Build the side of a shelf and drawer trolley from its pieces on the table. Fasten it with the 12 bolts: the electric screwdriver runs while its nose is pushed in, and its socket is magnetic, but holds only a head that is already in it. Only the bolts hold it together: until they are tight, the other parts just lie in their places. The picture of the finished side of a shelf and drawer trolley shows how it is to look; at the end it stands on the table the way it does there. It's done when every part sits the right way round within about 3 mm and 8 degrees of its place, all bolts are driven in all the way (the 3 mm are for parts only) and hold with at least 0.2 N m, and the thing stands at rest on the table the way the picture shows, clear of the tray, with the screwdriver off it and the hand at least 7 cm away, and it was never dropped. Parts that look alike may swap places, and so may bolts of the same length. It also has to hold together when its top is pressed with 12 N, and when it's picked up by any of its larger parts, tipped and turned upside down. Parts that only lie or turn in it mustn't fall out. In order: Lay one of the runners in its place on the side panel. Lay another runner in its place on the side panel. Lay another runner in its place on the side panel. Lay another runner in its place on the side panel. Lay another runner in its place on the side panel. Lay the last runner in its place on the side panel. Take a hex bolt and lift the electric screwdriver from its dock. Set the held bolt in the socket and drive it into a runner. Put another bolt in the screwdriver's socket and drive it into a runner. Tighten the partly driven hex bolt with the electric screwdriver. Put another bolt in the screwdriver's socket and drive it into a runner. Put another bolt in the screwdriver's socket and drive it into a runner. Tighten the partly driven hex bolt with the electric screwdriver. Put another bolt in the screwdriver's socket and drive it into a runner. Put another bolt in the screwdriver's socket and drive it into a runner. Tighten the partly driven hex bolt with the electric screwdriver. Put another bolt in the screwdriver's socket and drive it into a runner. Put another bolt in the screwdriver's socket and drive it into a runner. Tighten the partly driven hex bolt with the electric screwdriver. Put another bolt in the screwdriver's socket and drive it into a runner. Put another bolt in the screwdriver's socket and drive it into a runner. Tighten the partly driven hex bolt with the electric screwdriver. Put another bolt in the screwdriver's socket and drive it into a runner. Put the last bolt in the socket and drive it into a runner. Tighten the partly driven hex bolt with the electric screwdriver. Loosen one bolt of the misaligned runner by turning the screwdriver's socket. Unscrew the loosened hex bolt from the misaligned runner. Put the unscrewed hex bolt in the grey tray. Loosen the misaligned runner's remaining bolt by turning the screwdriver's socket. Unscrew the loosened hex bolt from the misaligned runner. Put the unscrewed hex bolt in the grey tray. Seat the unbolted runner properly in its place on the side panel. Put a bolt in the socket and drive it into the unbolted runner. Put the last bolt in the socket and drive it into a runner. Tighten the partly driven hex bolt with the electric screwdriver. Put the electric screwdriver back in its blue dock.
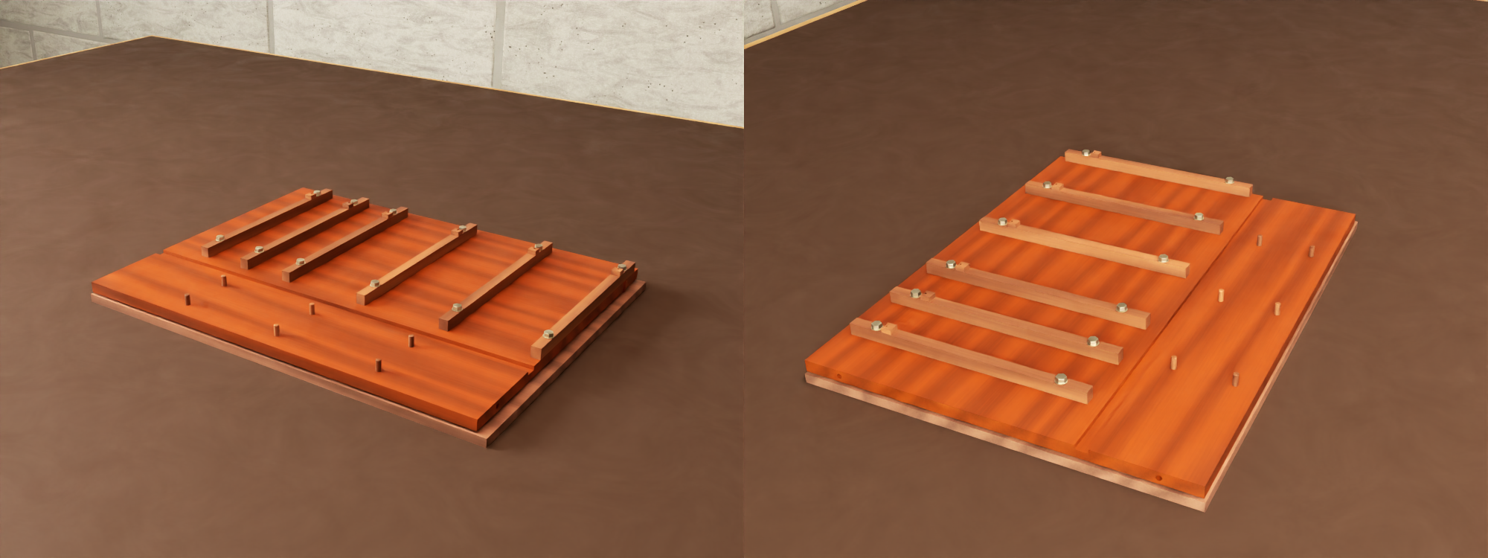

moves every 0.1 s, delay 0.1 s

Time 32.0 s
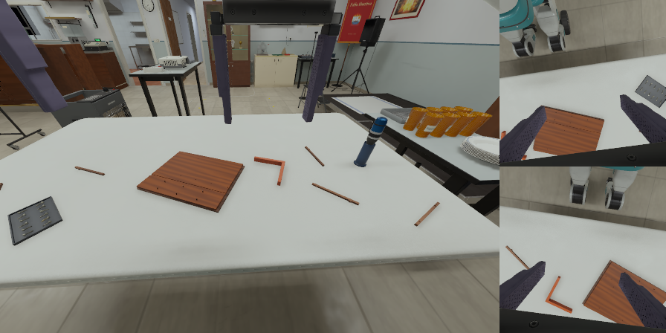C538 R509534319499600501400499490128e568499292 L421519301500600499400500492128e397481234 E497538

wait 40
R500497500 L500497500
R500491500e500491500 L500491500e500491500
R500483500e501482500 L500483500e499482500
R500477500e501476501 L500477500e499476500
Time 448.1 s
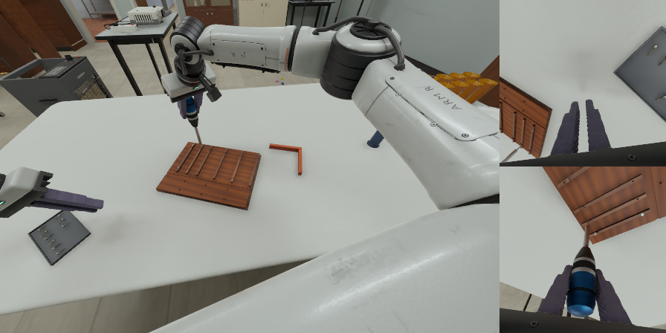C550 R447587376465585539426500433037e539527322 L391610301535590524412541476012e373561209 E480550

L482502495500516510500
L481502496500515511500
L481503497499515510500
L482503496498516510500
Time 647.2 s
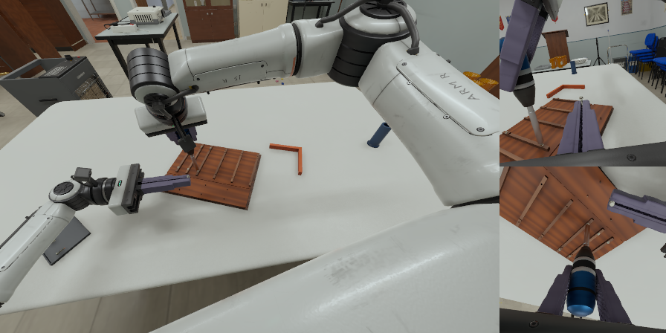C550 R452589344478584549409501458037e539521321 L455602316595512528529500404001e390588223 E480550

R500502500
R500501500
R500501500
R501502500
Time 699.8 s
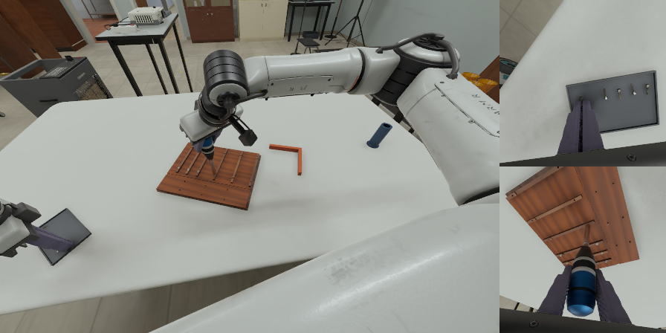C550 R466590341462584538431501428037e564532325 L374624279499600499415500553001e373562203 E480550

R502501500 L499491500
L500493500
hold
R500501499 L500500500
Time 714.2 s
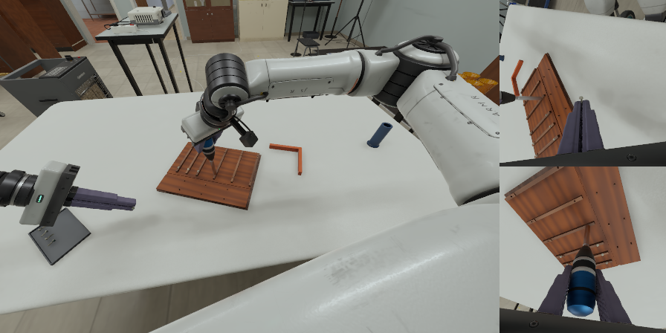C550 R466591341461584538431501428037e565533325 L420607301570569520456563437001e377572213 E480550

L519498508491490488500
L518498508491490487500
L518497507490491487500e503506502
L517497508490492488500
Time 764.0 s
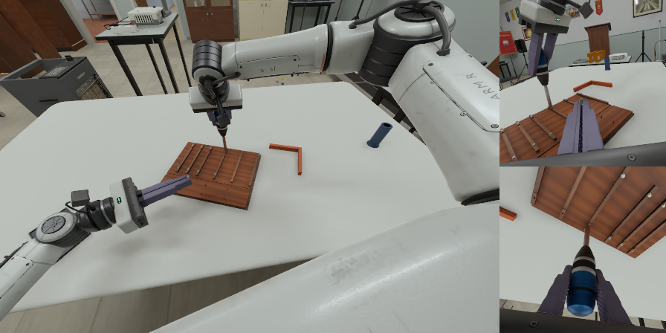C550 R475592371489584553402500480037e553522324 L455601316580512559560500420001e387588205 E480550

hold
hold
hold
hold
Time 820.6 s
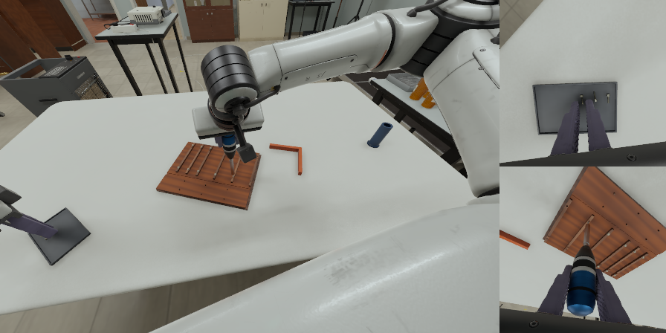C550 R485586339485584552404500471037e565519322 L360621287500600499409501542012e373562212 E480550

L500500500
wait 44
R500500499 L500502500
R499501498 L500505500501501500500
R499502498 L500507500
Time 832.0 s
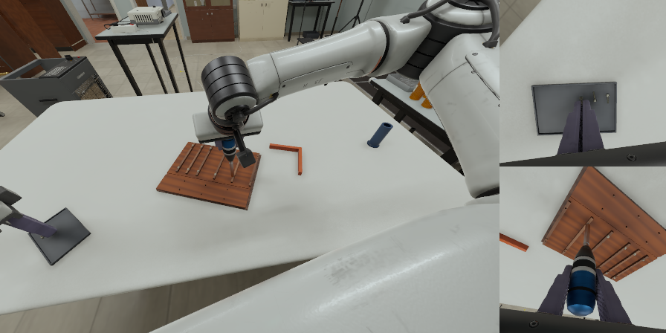C550 R484589338485584552404500471037e565520323 L360621287500600499409500542001e373562212 E480550

hold
R499500499
R498500501
R499500502
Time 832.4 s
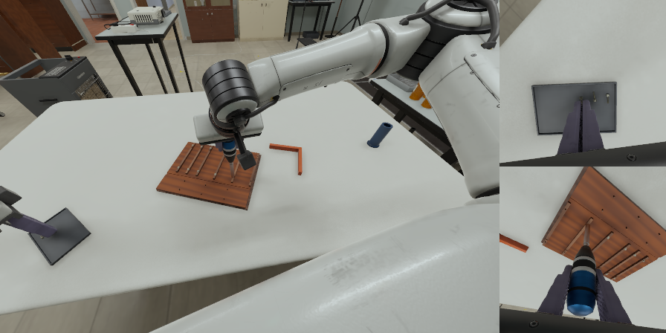C550 R484589338485584552404500471037e565520323 L360621287500600499409500542001e373562212 E480550

R501500502
R503499500
R502499498
R499500496
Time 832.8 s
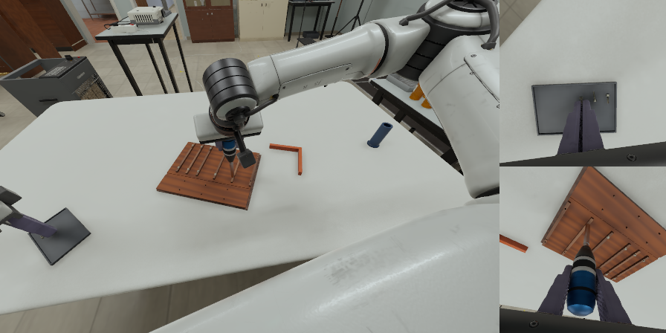C550 R485589338484584552404500471037e565520323 L360621287500600499409500542001e373562212 E480550

R497500498
R497500501
R499500502
R502500501
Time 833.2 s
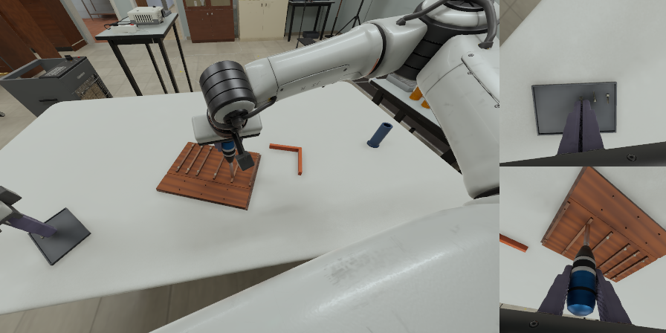C550 R484589338485584552404501471037e564520323 L360621287500600499409500542001e373562212 E480550

hold
R501500499
hold
hold
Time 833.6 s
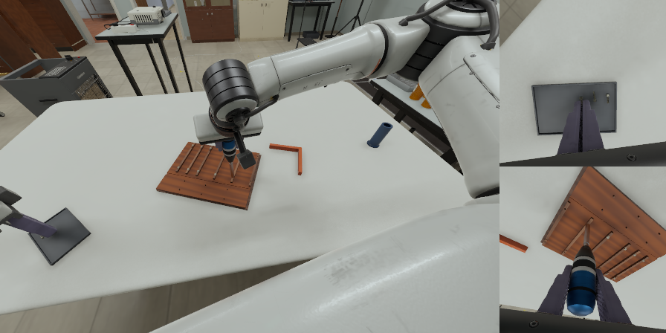C550 R484589338484584552404500471037e565520323 L360621287500600499409500542001e373562212 E480550

hold
R500500500
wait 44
L500496500
R500503500 L501488499
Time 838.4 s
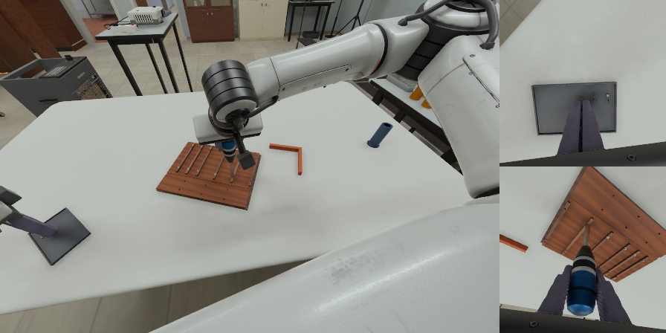C550 R484589338484584552404500471037e565520323 L360621287500600499409500542001e373562212 E480550

R500505500 L504480500500498499500
R500506499 L509474502501494496500e497490502
R500506500 L516477505501490493500
L521487506501487491500
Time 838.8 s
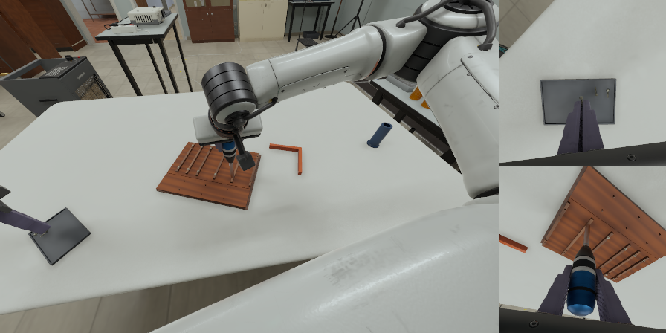C550 R484590338485584552404500471037e564521323 L362613288502600500408502538001e372559212 E480550

R501505501 L523497507501485490500
R500506501 L524500508500485490500
L524499508500485490500
R500505500 L524498508499485489500
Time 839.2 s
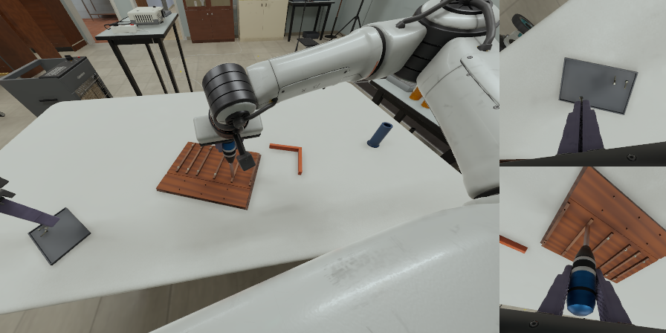C550 R484590338485584552404500471037e564521323 L371609291516599504403515518001e373559214 E480550

L524499508499485489500
L524499508498485489500
L524499508498485489500
R501505500 L523499508497485489500
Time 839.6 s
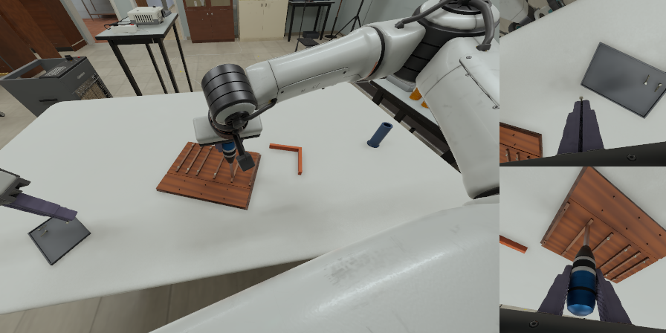C550 R484590338485584552404500471037e564521323 L381609294530595508405531494001e373562215 E480550

L523499508497486489500
L524499507496486488500
L524498507496486488500
L523497507495487488500
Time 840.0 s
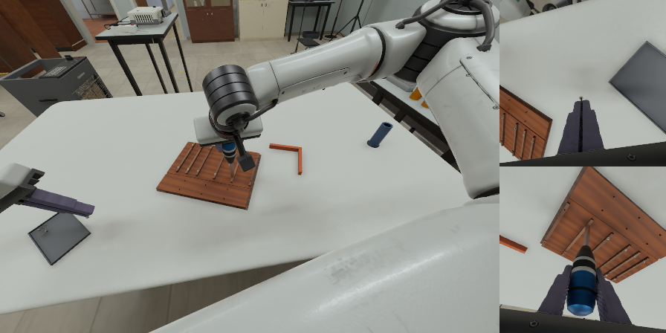C550 R484591338484584552404500471037e564521323 L391609297544589512416546472001e375565215 E480550

R500504500 L524498507495487488500
L523498508494487488500
L523498507494487488500
L523498507493488488500
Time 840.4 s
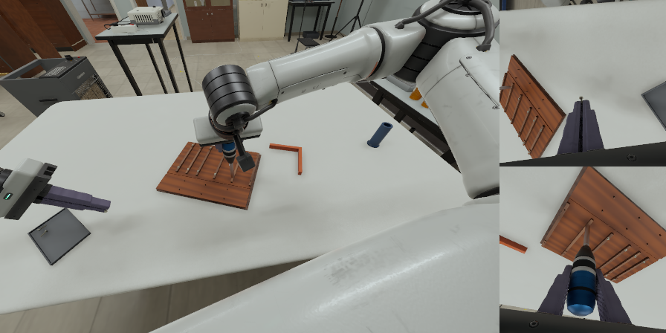C550 R484591338485584552404500471037e564521323 L401608300557581516433557452001e376568216 E480550

L524498507493489488500
L524498508493489487500
L524498507492489487500
L523497507491489487500e503505501
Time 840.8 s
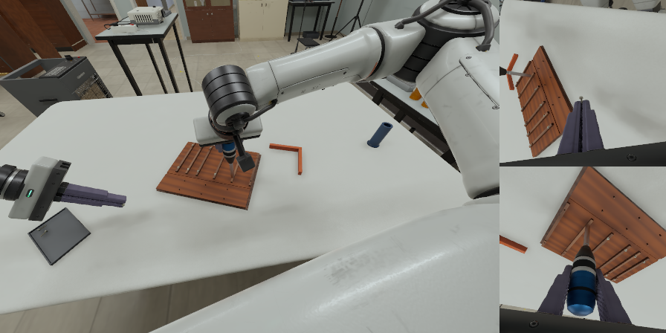C550 R484591338485584552404500471037e564521323 L412607303568571519455561435001e378572216 E480550

L523496508491489488500
L522496508491490488500
L522497507491491487500
R500504500 L522497507490491487500
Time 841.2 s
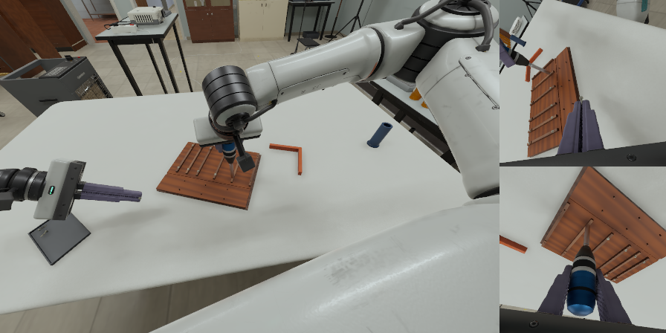C550 R484591338485584552404500471037e564521323 L422606306577559522478558421001e380575217 E480550

L522497507490492487500
L522496507490493487500
R500502500 L521496507489493487500
R500499500 L522497507489493486500
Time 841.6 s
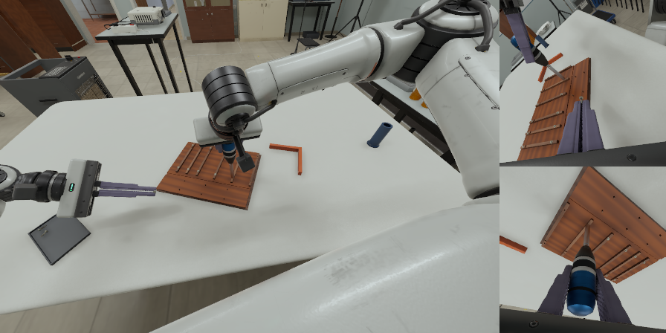C550 R484591338485584552404500471037e564521323 L432605309585546525500547412001e382580219 E480550

R500498500 L522497507489493486500
L522497507489494487500
L522497507488495487500
L522496507488496487500
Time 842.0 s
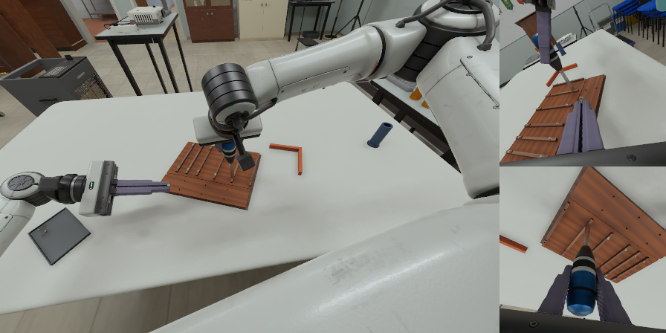C550 R484590338485584552404500471037e564521323 L442604312591532527517530406001e386584220 E480550

L521496507489496487500
L520497506489497488500
L517497505491498490500
L511498503494498493500
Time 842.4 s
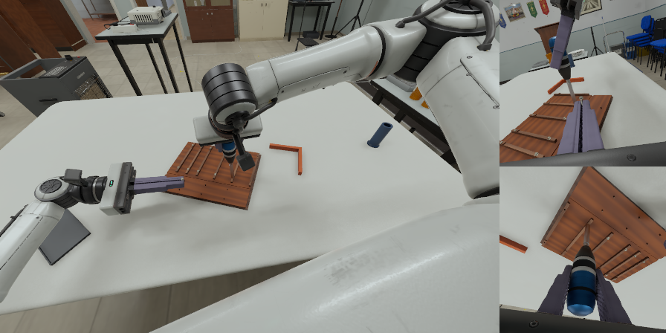C550 R484590338485584552404500471037e564521323 L451602315595518528526508404001e391589223 E480550

L506499502496499496500
L503499501498500498500
hold
hold
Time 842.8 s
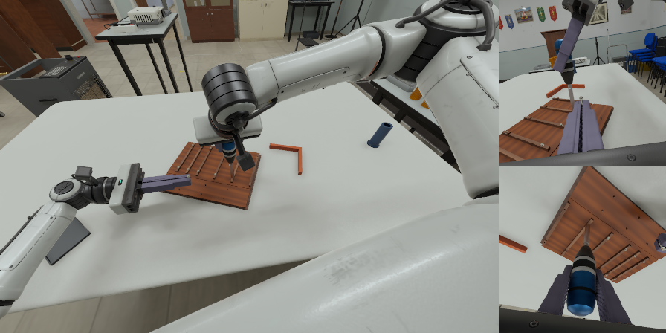C550 R484590338485584552404500471037e564521323 L455602316595512528528500404001e393591224 E480550

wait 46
R498500499501500498500
R494502496504500494500
R490503493506500490500
R488504492507500488500
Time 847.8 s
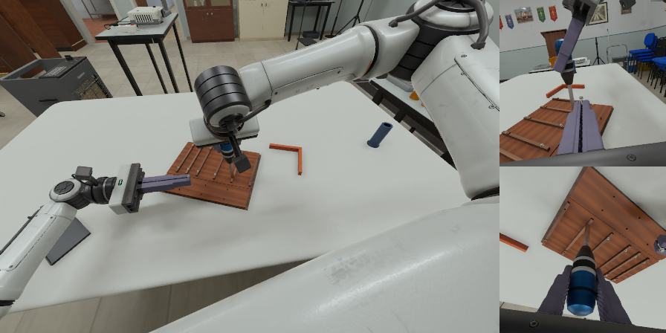C550 R483590337488583554404505471037e560520323 L455602316595512528528500404001e393591224 E480550

R487504492507500487500
R487505493507500487500
R488505494506500488500
R490503495505500490500
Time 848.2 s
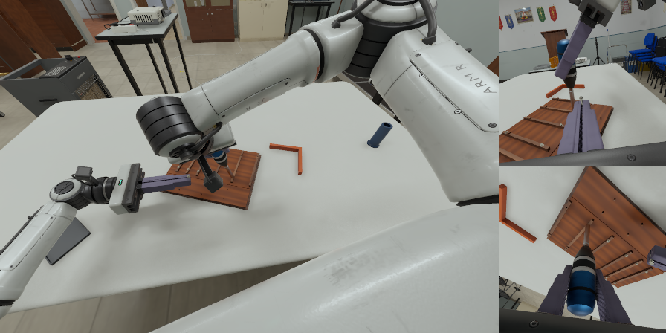C550 R477591334504577564407526474037e539518320 L455602316595512528528500404001e393591224 E480550

R493499496504499493500
R498492499
R500482500501500499500e500483494
R501474500e502471490
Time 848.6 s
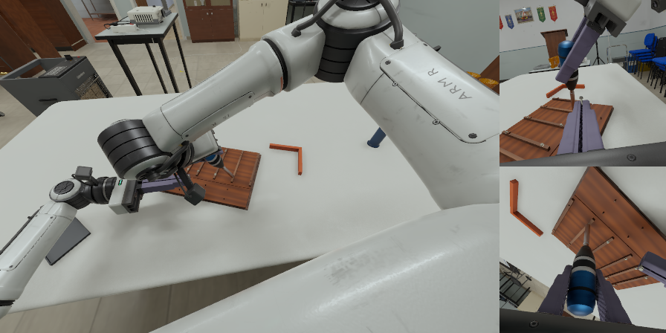C550 R475590332511572568411538475037e530517316 L455602316595512528528500404001e393591224 E480550

R498466498499501501500
R493460496498501504500
R487461493496502508500
R481468490494504512500
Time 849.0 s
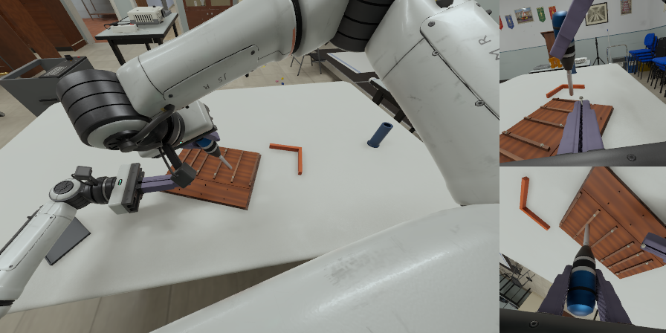C550 R473576332510574567410535475037e532506313 L455602316595512528528500404001e393591224 E480550

R478475488493504513500
R476480487493504514500
R478484487494504513500
R481489488495503511500
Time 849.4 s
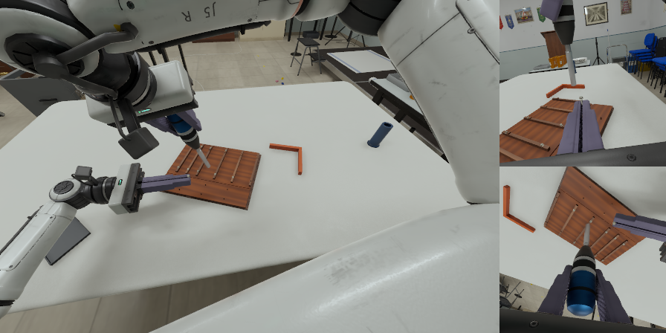C550 R464564326499581558403514478037e533503312 L455602316595512528528500404001e393591224 E480550

R486497491496502508500
R493507496498501505500
R497510498
hold
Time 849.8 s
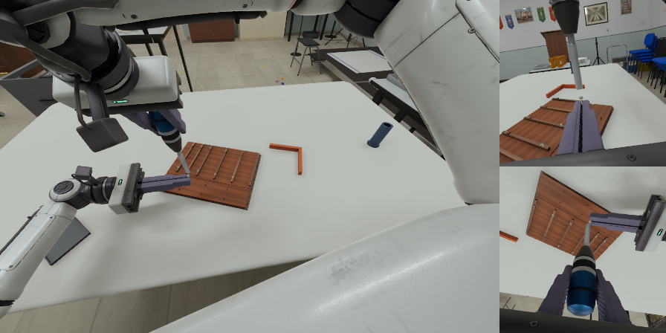C550 R457564322491584553402501481037e533504312 L455602316595512528528500404001e393591224 E480550

R500500499
hold
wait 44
R500500500
hold
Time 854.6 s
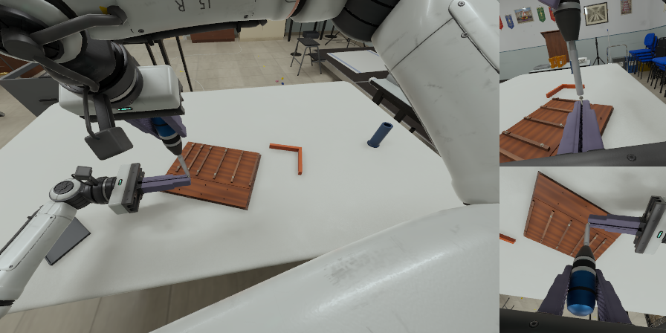C550 R457565322490584553402501481037e533505312 L455602316595512528528500404001e393591224 E480550

R499501499
R499502499500498500500
R499502499500496500500
R500501499500494500500
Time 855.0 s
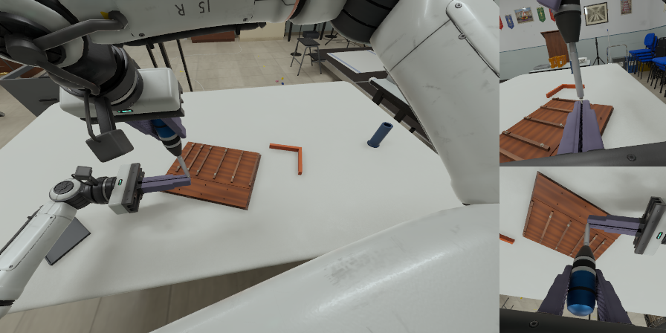C550 R457566322490584553402501480037e533505313 L455602316595512528528500404001e393591224 E480550

R499501499500491500500
R498501499500486500500
R498500499500483500500
R498500499500482500500
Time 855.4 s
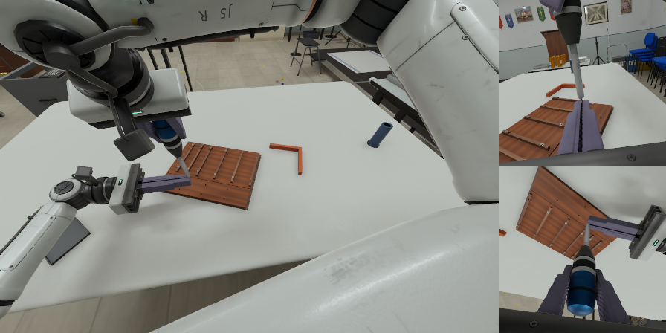C550 R456567322482584551406500466037e537506315 L455602316595513528528500404001e393591224 E480550

R497499499500481500500
R497499499500481500500
R498499498500482500500
R498499498500482500500
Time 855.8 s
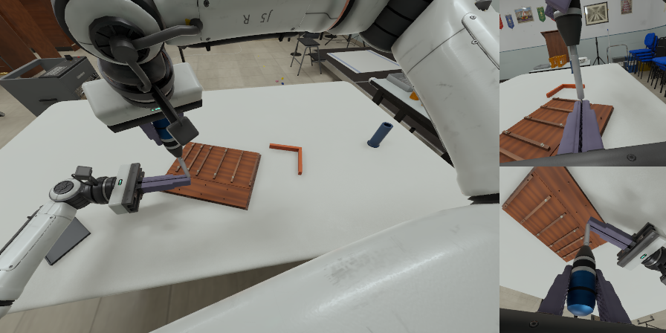C550 R455567321468584543420500440037e545510318 L455602316595512528528500404001e393591224 E480550

R498499498500481500500
R498499498500481500500
R499499498500482500500
R499499497500482500500
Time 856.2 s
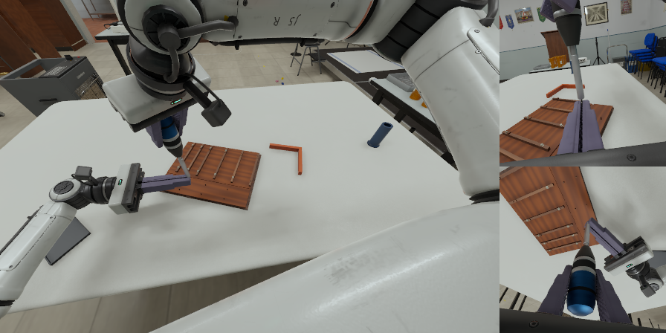C550 R454567321457584532440500420037e553514321 L455602316595512528528500404001e393591224 E480550

R499499497500481500500
R498499497500481500500
R499499497500482500500e509507502
R499499497501482500500
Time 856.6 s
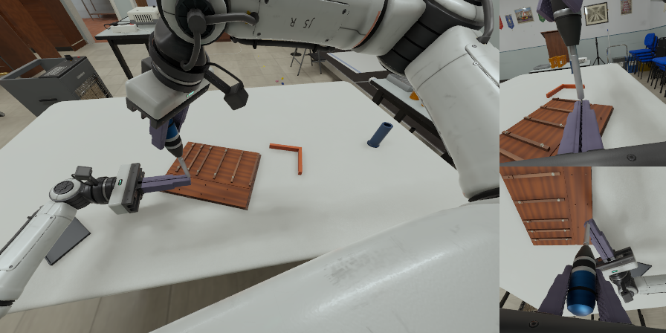C550 R454567320449584518466500406037e559519323 L455602316595512528528500404001e393591224 E480550

R500499497500483500500
R500499498500486500500
R500499499500492500500
R500499500500504500500
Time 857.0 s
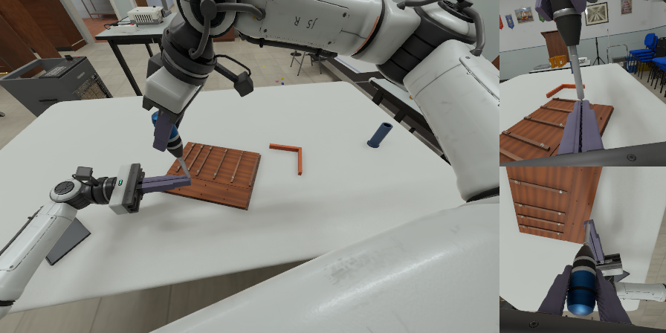C550 R453567319446584505491500400037e561523324 L455602316595512528528500404001e393591224 E480550

R500499502501510500500
R500499501501506500500
hold
hold
